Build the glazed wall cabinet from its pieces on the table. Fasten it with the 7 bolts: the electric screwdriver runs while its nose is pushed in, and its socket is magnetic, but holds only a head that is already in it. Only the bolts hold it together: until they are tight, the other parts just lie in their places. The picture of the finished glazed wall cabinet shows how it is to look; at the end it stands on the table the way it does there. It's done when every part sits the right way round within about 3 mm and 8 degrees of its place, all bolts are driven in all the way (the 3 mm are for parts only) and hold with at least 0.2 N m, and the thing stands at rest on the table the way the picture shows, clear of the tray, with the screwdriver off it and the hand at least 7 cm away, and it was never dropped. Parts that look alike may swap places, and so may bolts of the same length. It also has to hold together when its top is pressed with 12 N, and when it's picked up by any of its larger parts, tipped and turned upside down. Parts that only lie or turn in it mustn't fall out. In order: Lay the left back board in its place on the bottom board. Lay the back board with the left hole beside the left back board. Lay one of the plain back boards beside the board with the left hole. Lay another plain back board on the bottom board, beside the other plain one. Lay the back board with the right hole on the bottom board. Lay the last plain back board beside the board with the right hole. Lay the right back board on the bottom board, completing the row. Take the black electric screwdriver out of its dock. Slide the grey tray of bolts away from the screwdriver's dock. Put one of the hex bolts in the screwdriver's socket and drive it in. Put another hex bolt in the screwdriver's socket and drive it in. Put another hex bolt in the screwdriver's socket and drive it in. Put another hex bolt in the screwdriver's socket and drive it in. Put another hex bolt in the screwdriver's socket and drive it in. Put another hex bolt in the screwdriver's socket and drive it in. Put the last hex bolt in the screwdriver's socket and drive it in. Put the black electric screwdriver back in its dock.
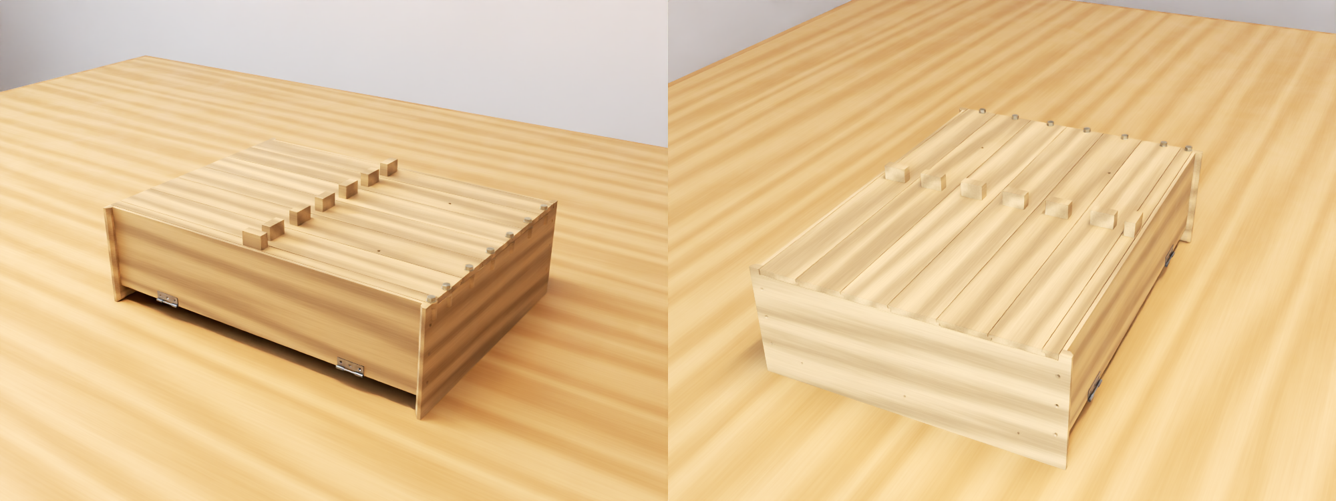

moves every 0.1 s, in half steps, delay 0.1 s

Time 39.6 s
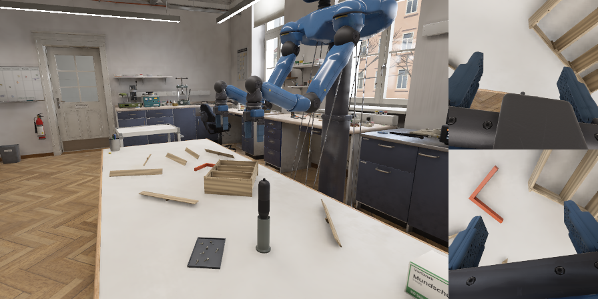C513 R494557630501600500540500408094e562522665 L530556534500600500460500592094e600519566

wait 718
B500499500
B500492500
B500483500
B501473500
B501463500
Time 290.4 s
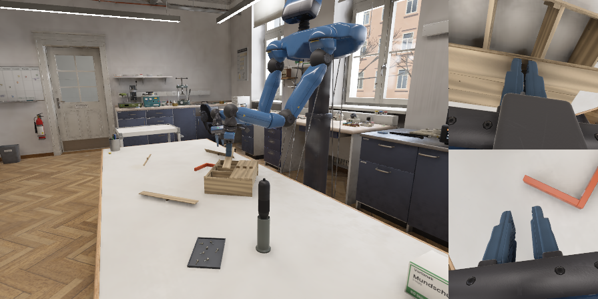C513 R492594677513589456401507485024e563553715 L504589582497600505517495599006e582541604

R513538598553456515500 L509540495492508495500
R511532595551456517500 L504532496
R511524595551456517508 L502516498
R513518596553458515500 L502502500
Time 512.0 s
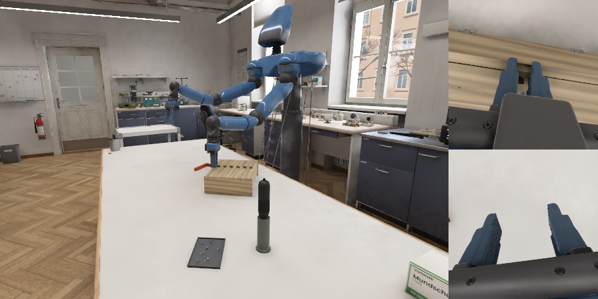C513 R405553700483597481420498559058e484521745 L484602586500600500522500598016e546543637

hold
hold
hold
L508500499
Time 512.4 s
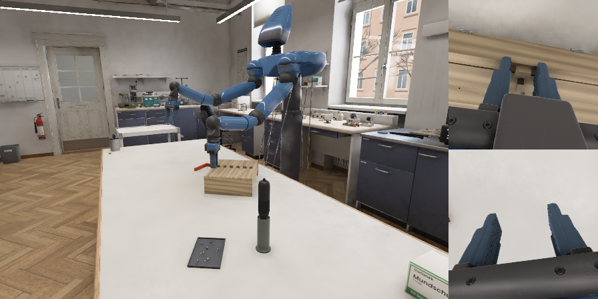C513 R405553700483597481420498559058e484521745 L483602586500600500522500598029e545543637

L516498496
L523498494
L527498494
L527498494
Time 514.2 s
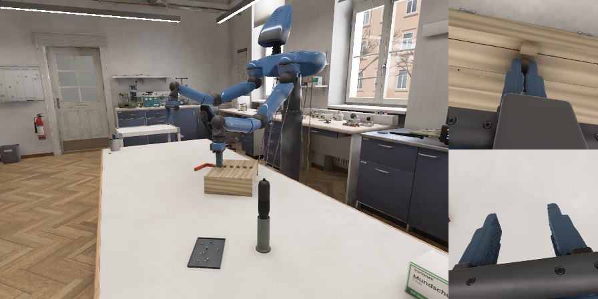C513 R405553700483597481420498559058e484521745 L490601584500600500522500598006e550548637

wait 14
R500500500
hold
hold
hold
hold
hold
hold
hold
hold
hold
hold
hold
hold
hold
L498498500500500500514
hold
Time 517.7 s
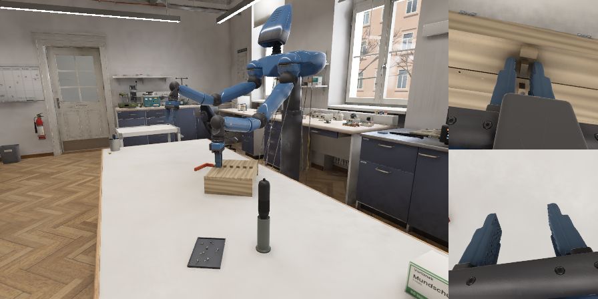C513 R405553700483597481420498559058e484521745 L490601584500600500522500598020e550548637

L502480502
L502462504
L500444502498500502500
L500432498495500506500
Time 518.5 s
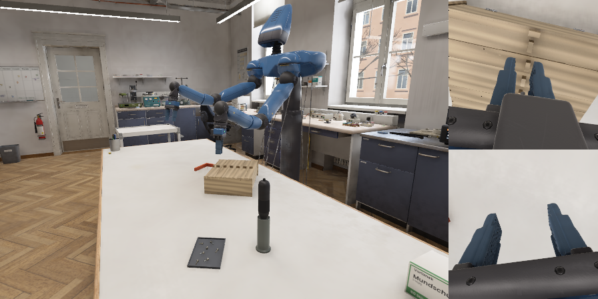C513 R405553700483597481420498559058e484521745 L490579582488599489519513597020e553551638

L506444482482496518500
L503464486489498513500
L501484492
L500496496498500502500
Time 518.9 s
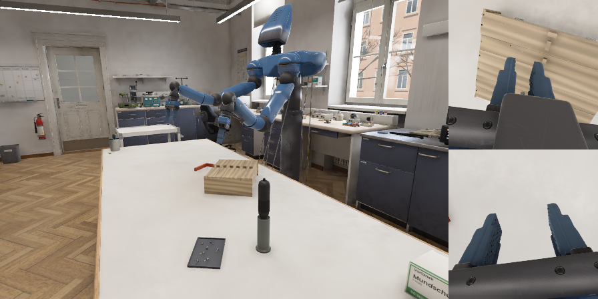C513 R405553700483597481420498559058e484521745 L491568578476594477515527595020e555553639

hold
hold
hold
hold
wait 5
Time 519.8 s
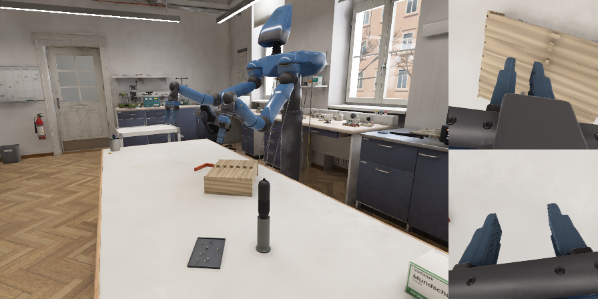C513 R405553700483597481420498559058e484521745 L491568578476594477515527595020e555554639

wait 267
B500502500
B500505500
B500508500
B500511500
B500515500
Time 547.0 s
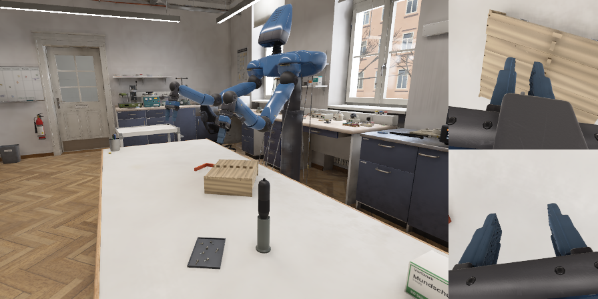C513 R406553698483597481420498559058e485521742 L492568576476594477515527595020e557554636

B500519500
B500522500
B500525500
B499529500
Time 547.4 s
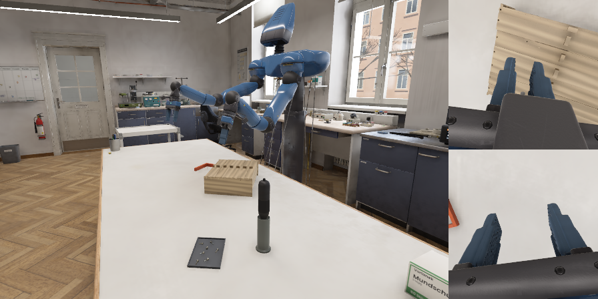C513 R410553690483597481420498559058e489521734 L496568568476594477515527595020e560554627

B499532500
B500535501
B500538501
B500541500
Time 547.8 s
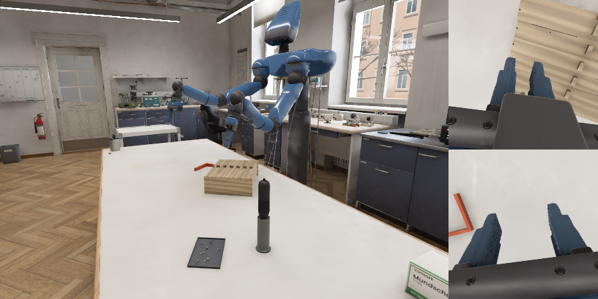C513 R416553677483597481419498559058e495521719 L502568554476594477515527595020e567554613

B500543500
B500546500
B499548500
B499551500
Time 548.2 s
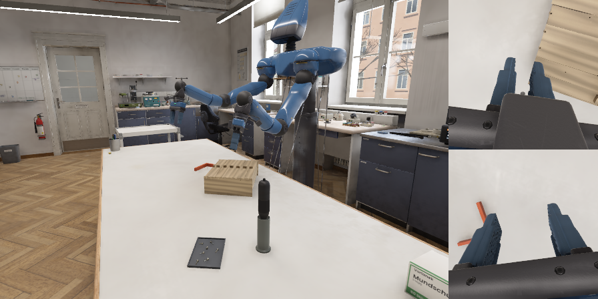C513 R423553659483597481419498559058e503521701 L509568536476594477515527595020e575554595

B499553501
B500556500
B500557500
B500560500
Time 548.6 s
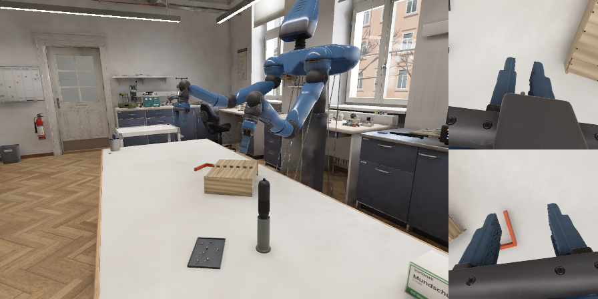C513 R433553637483597481419498559058e512521679 L519568514476594477515527595020e584554573

L500500500 B499561501
B499562500
B499563500
B500565500
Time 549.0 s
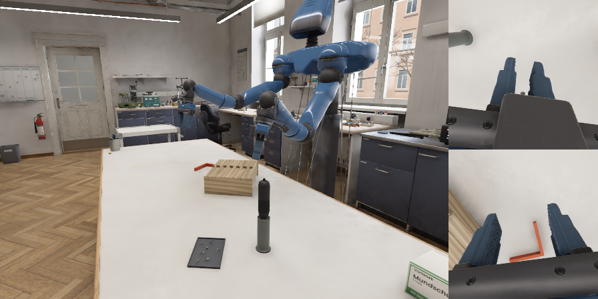C513 R444553612483597481419498559058e523521654 L530568490476594477515527595020e596554548

B500566501
B499567501
B499568500
B500568500
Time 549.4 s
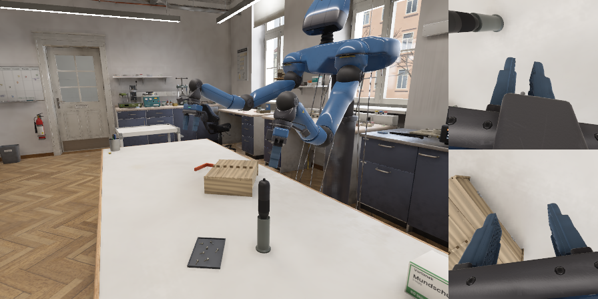C513 R455553584483597481419498559058e535521626 L542568462476594477514527595020e608554520

B500568501
B499568501
B499568500
B500567500
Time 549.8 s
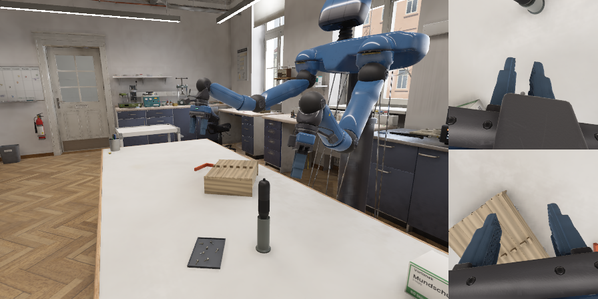C513 R468553557483597481419498559058e547521599 L554568435476594477514527595020e620554493

B500567500
B499567500
B499566500
B500565501
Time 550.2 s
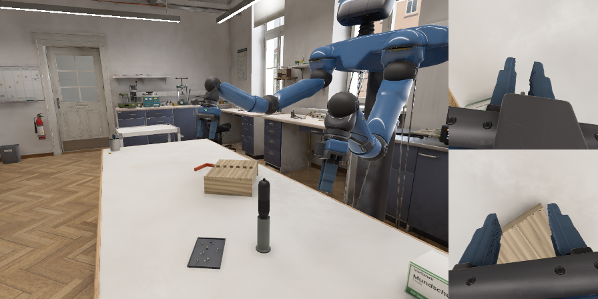C513 R479553529483597481419498559058e559521572 L566568408476594477514527595020e632554466

B500564501
B499562500
B499561500
B499559500
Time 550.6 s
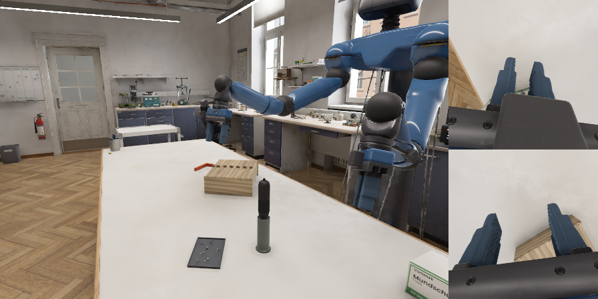C513 R491553504483597481419498559058e570521546 L578568382476594477514527595020e643554440

B500557500
B500555501
B500554501
B499551500
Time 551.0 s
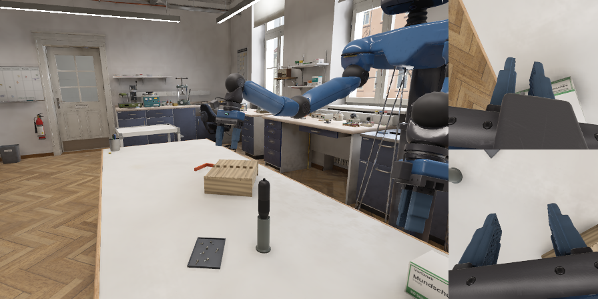C513 R501553480483597481419498559058e580521523 L588568359476594477514527595020e653554418

B499548500
B499546500
B500544500
B500541500
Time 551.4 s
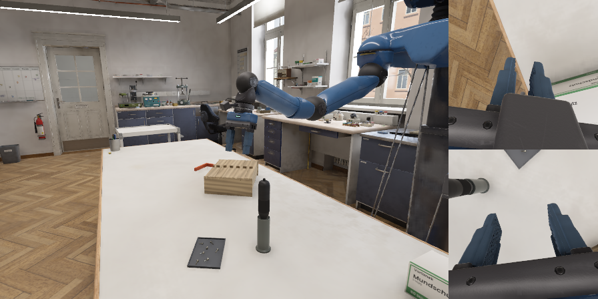C513 R510553461483597481419498559058e589521505 L597568340476594477514527595020e661554399

B500537500
B500535500
B500532501
B500528500
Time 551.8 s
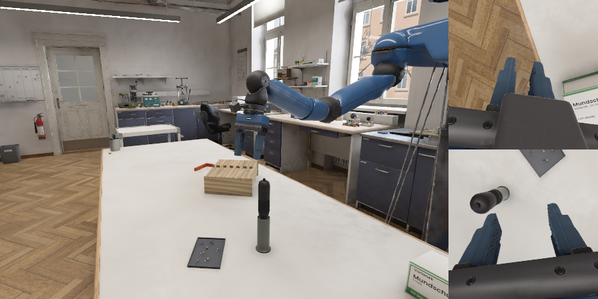C513 R516553446483597481419498559058e595521490 L603568324476594477514527595020e668554385

B499525500
B499522500
B500519500
B501515500
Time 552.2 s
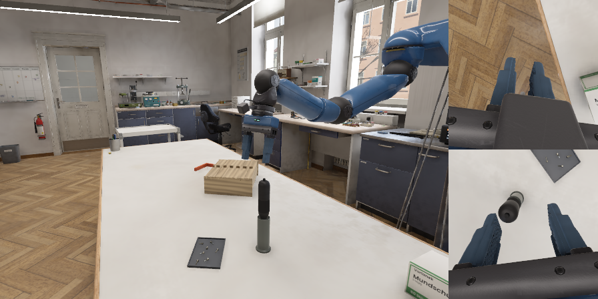C513 R521553436483597481419497559058e599521481 L608568315476594477514527595020e672554376

B500511500
B500508500
B500505500
hold
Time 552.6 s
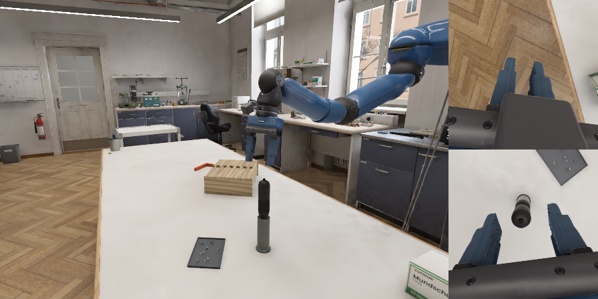C513 R522553432483597481419498559058e600521478 L610568310476594477514527595020e673554372

hold
hold
hold
hold
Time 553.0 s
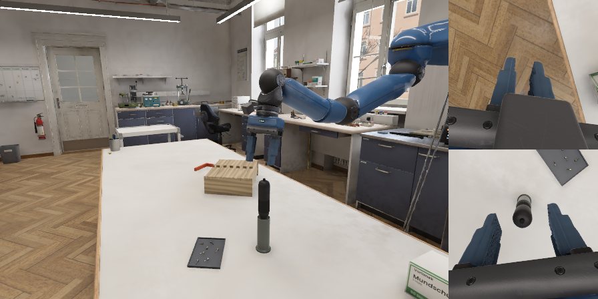C513 R522553432483597481419498559058e600521478 L610568311476594477514527595020e673554372

hold
hold
hold
hold
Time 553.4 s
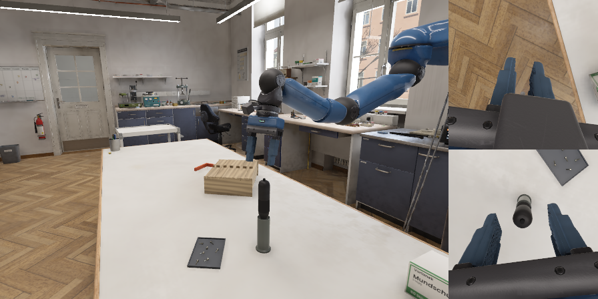C513 R522553432483597481419498559058e600521478 L610568311476594477514527595020e673554372

hold
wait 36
R502510502
R506526503502500498500
R510544505503500494500
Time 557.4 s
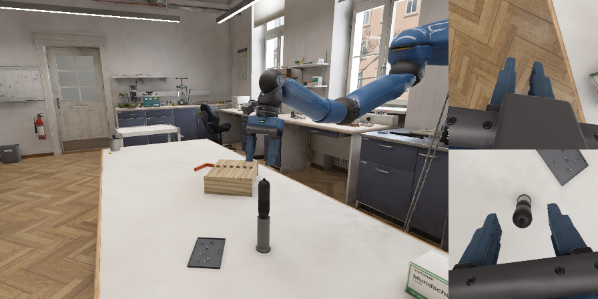C513 R523555432483597481419498559058e601522478 L610568311476594477514527595020e673554372

R513558509503500494500
R511564509502498496500
R510560503502498496500
R506554499
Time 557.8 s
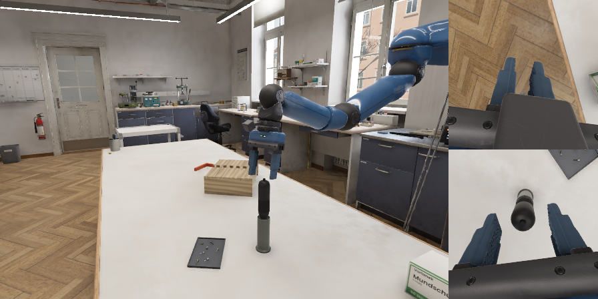C513 R525567434487598483418499558058e603527479 L610568311476594477514527595020e673554372

R504548498
R502544500
R500542500
R500540500
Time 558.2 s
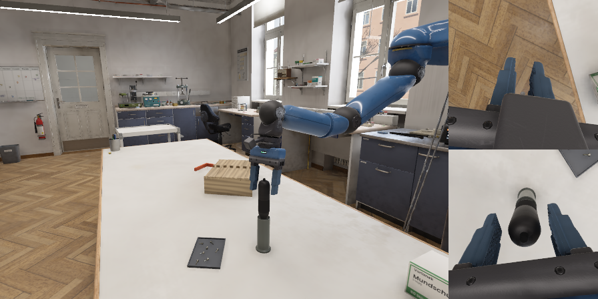C513 R526578433488598483418500558058e604530479 L610568311476594477514527595020e673554372

R500536500
R500524500
R502510500
hold
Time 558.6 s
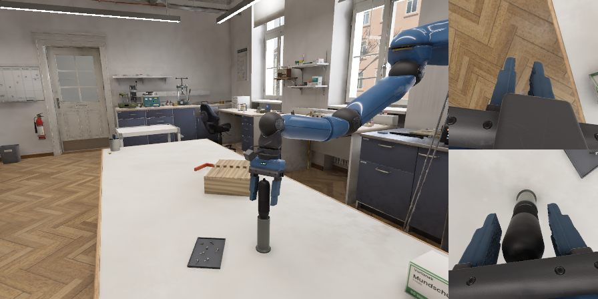C513 R526585433488598483418500558058e604531480 L610568311476594477514527595020e673554372

hold
R500498500500500500460
R500500500500500500460
R500500500500500500460
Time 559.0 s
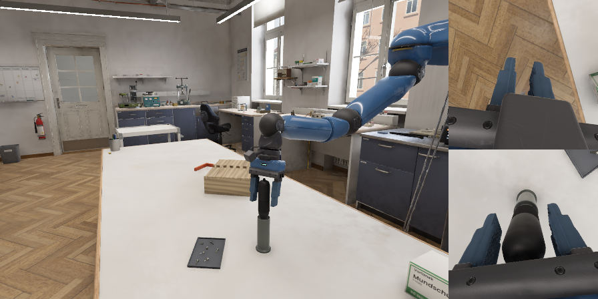C513 R526585433488598483418500558057e604531479 L610568311476594477514527595020e673554372

hold
R500498500500500500460
R500498500500500500490
R500498500500500500490
R500486500500500500490
